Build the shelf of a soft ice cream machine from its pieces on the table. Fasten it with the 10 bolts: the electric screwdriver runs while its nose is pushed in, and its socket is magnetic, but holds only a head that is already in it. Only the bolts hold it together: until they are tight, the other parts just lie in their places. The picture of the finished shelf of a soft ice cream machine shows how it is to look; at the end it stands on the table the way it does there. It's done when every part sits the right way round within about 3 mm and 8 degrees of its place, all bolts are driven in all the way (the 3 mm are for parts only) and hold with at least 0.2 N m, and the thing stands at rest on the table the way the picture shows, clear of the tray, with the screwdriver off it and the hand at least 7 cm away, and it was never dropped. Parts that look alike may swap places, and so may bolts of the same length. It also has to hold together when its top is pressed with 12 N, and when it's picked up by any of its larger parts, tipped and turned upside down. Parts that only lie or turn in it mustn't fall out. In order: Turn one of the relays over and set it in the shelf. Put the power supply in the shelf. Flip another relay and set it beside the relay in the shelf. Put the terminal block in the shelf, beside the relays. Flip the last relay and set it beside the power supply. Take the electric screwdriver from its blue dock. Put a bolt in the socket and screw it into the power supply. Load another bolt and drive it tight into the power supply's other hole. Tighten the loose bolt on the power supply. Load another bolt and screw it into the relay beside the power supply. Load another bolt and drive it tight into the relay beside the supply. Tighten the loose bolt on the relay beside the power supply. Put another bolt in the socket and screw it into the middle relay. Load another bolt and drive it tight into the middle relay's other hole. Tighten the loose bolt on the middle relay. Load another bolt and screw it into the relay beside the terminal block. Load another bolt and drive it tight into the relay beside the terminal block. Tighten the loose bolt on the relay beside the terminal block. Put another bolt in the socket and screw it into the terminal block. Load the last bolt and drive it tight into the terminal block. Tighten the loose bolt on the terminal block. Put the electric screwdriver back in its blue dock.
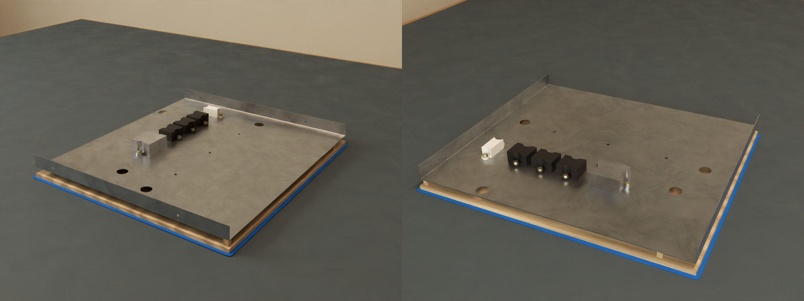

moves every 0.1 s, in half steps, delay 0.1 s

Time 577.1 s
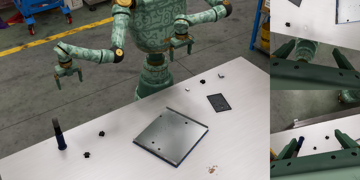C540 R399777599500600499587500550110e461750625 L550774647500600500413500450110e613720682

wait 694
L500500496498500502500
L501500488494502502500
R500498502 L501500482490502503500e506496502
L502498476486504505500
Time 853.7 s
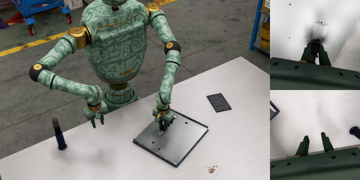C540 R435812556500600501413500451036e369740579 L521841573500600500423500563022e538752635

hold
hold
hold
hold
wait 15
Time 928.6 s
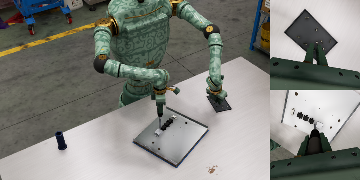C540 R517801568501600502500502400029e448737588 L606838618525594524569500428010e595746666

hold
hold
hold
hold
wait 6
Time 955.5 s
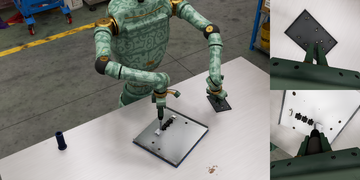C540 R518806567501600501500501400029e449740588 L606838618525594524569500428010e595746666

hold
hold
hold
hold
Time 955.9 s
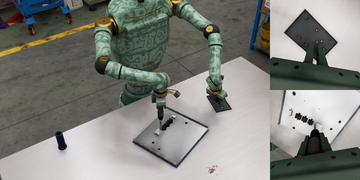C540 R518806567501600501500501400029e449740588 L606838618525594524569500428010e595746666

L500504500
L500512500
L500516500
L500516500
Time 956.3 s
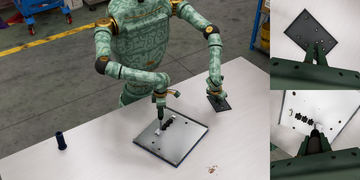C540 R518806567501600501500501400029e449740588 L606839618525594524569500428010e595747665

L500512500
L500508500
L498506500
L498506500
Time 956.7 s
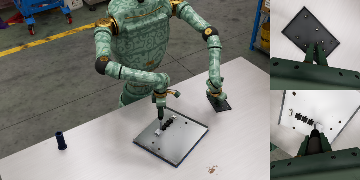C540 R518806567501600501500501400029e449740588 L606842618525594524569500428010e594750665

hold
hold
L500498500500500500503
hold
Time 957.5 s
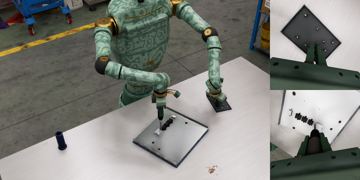C540 R518806567501600501500501400029e449740588 L606843618525594524569500428007e593751665

hold
hold
L500498500500500500503
L500498500500500500493
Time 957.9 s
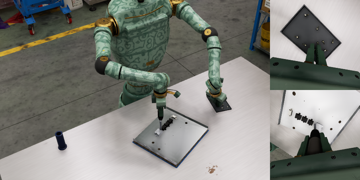C540 R518806567501600501500501400029e449740588 L606843618525594524569500428007e593751665

hold
hold
hold
hold
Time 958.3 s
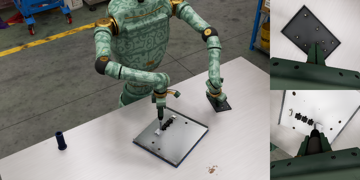C540 R518806567501600501500501400029e449740588 L606843618525594524569500428002e593750665

hold
hold
hold
hold
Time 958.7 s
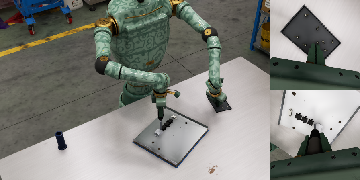C540 R518806567501600501500501400029e449740588 L606843618525594524569500428002e593750665

hold
hold
hold
hold
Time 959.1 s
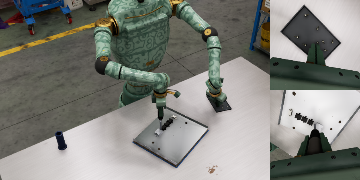C540 R518806567501600501500501400029e449740588 L606843618525594524569500428002e593750665

hold
hold
hold
hold
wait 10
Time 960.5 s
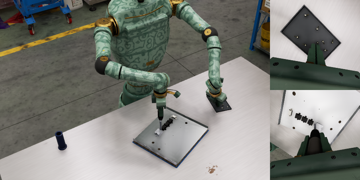C540 R518806567501600501500501400029e449740588 L606843618525594524569500428002e593750665

hold
hold
hold
hold
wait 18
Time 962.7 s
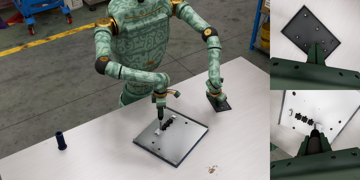C540 R518806567501600501500501400029e449740588 L606843618525594524569500428002e593750665

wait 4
R498494500 L500490500
R498480500 L502478502
R506460504500500498500 L505472510491506515500
R515444513500500496500 L511474521480512535500
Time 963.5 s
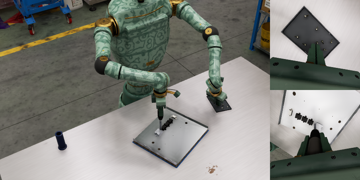C540 R517804567501600502500502400029e448739588 L606841618525594524569500428002e594748665

R542452531505500492500 L516482527469516548500
R571470549509500485500 L518490529462518554500
R584480558511500481500 L518492527458520555500
R582480560511500481500 L516488525459518551500
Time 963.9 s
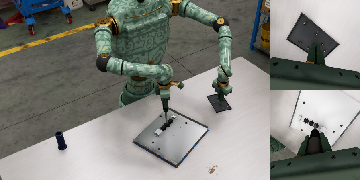C540 R527795573508600505500505400029e452736588 L609837623496600502559504420002e613745684

R582482562511500481500 L509480519468512536500
R586488560511500479500 L497476508481506519500
R588492558511500479500 L494484502491504507500
R589494556511500479500
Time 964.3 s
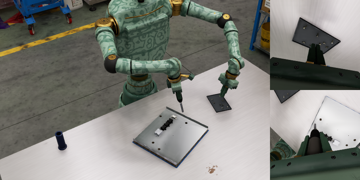C540 R545792586522597513501513401029e462740590 L611833627468593481550500414002e621749701

R590498558509500479500
R590502562509500481500
R586506564511500481500
R584508562511502479500
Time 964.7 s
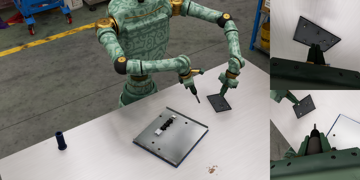C540 R565792599536591521504521402029e474746594 L610833627467592481550499413002e621749701

R581514555509502481500
R575518551507500482500
R556522536505500488500
R533522520
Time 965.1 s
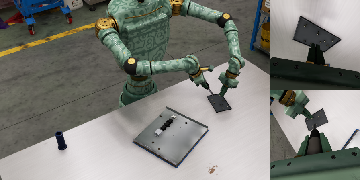C540 R583795611548584527507528404029e485753601 L610833627467592481550499413002e621749701

R513516509 L498498500
R502504502500500498500
R498498500
hold
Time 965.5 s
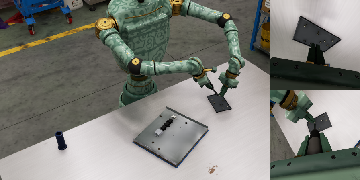C540 R588799613550582528507528404029e488755605 L610833626467592481550499413002e621749701

hold
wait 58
L498498500
L492496497
L488492497
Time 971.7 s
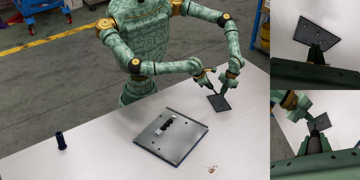C540 R588799613550582528507528404029e488755605 L610833626467592481550499413002e621749701

L488492497
L490490497
L492492497
L494494500
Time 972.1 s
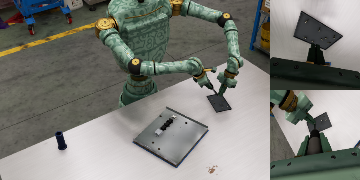C540 R588799613550582528507528404029e488755605 L608831625467593481550499413002e621748701

L496496500
L498496500
L498496500
L498496500
hold
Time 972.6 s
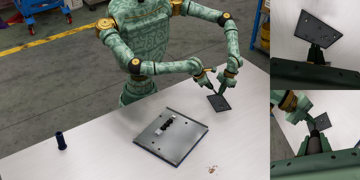C540 R588799613550582528507528404029e488755604 L607830625467593481550499413002e621747701

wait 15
L498496498
hold
L498498498
L498498498
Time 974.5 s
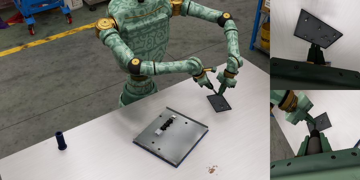C540 R588799613550582528507528404029e488755604 L607830625467593481550500413002e621747701

L498496500
L498494502
L498492502
L496492500
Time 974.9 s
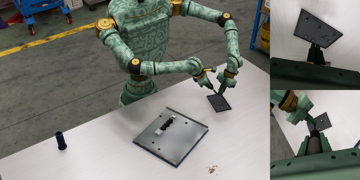C540 R588799613550582528508528404029e488755604 L607830625468593481550499413002e621747700

L494492498
L494490498
L494490498
L494490496
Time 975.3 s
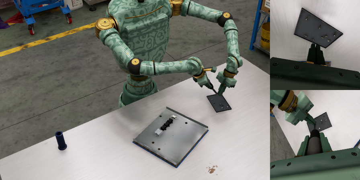C540 R587798613550582528508529404029e488755604 L607829625468593481550499413002e621747700

hold
hold
L500498500
L500504502
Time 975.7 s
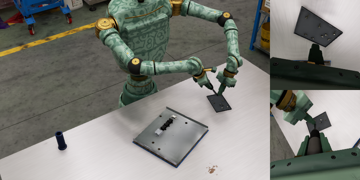C540 R587799613549583528507528404029e488755604 L607829624468593481550499413000e621746700

R498498500500500500500 L500498500500500500500
R498496500 L498496500
hold
hold
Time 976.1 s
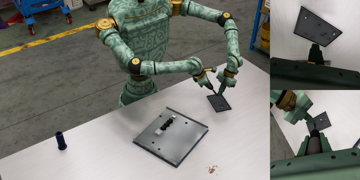C540 R587799613549583528507528404029e488754604 L607829624468593481550499413000e621746700

hold
hold
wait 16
L500498502500500500514
L500498502500500500510
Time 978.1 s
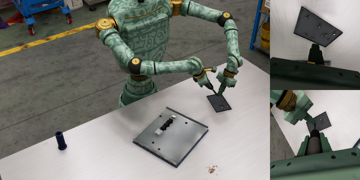C540 R587799613549583528507528404029e488754604 L607829624468593481550499413000e621746700

hold
hold
R498496500 L500500500
R492488497 L504508502
R481478491 L510516507500500496500
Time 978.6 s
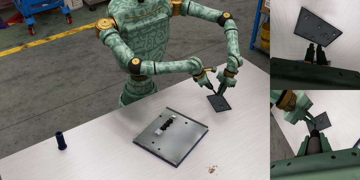C540 R587799613549583528507528404029e488754604 L607829624468593481550500413010e621746700

R460474473498500506500 L521518511509506483500
R439474460493500512500 L533518516518510465500
R425478449493500514500 L535518514521512457500
R420480443493500516500 L529520514523512457500
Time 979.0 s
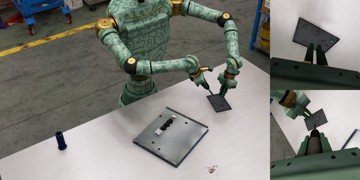C540 R579794608545585525506525403029e482751599 L612833626480597488546499411010e620745697

R420480441491500515500 L517520509516508471500
R420482443491500517500 L506518504
R419486445491500517500 L502510502500500496500
R417492444491498517500
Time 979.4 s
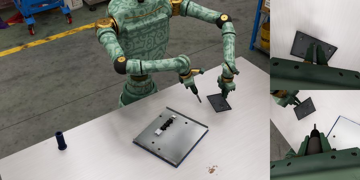C540 R562790595535592519503520402029e471743593 L616838628499600500541500409010e617744690

R415494444491498517500
R413494446491500515500
R415500444491500515500
R418504442493500518500
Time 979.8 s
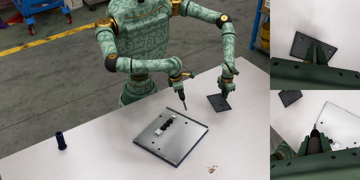C540 R544789583524596513501513401029e459737589 L616838628500600500541499409010e617744690

R420506443491500517500
R420508443491500517500
R418508442491500517500
R422510443491502515500
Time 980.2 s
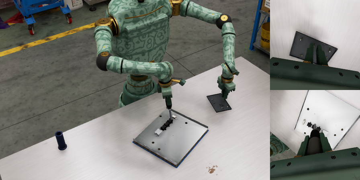C540 R526791570511599507500507400029e450733588 L616838628500600500541499409010e617744690

R435522454493502514500
R454534465495500510500
R475536482496500506500 L500500502
R490528495498500502500
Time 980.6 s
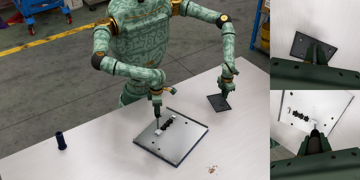C540 R512796560502600502499502400029e445733588 L616838628500600500541499409010e617744690

R498514502
hold
hold
hold
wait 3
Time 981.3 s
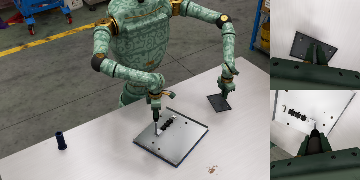C540 R511800559501600501499501400029e445735588 L616838628500600500541499409010e617744690

hold
hold
hold
hold
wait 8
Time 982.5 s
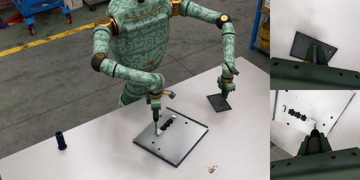C540 R511800559501600501499501400029e445735588 L616838628500600500541499409010e617744690

hold
hold
hold
hold
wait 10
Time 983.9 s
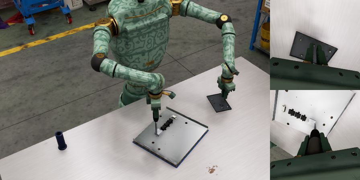C540 R511800559501600501499501400029e445735588 L616838628500600500541499409010e617744690

hold
hold
hold
hold
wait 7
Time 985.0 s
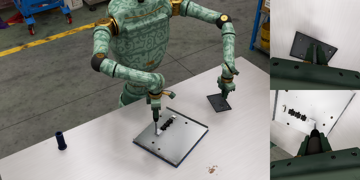C540 R511800559501600501499501400029e445735588 L616838628500600500541499409010e617744690

hold
hold
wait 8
R500498500
R498502500
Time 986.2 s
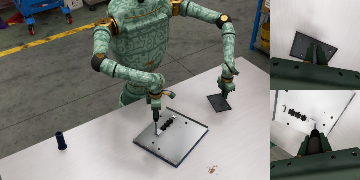C540 R511800559501600501499501400029e445735588 L616838628500600500541499409010e617744690

R496506502
R498506502
R500504502
R500504502
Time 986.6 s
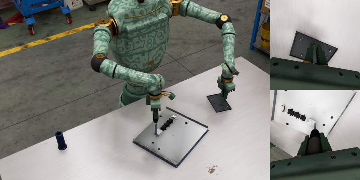C540 R511802559501600501499501400029e445736588 L616838628500600500541499409010e617744690

R500504502
R500504502
R498504502
R498502500
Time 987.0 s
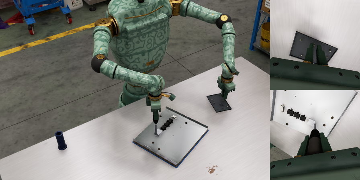C540 R511804560501600501499501400029e445737588 L616838628500600500541499409010e617744690

R500502500
R500504502
R498504502
R498502502
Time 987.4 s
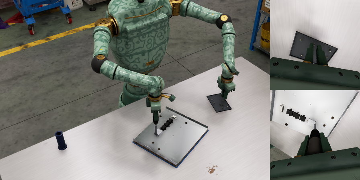C540 R511805559501600501499501400029e445737588 L616838628500600500541499409010e617744690

R498504502
hold
R500498500
hold
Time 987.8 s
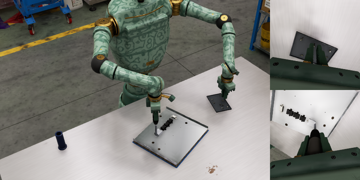C540 R511805560501600501499501400029e445738588 L616838629500600499541499409010e617744690

hold
R498498502
hold
hold
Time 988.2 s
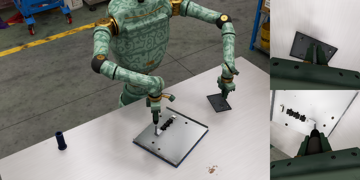C540 R511805560501600501499501400029e445737588 L616838628500600500541499409010e617744690

hold
hold
hold
hold
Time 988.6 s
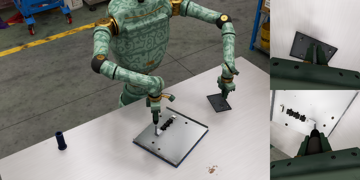C540 R511805560501600501499501400029e445737588 L616838628500600500541499409010e617744690

hold
hold
hold
hold
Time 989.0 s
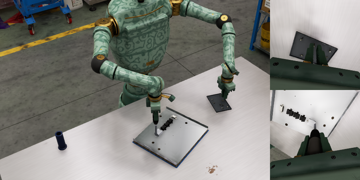C540 R511805560501600501499501400029e445737588 L616838628500600500541499409010e617744690

hold
hold
hold
hold
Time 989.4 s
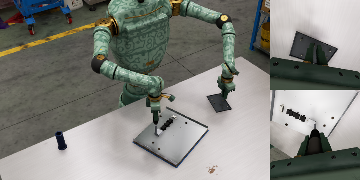C540 R511805560501600501499501400029e445737588 L616838628500600500541499409010e617744690

hold
hold
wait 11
R498502500
R500506500
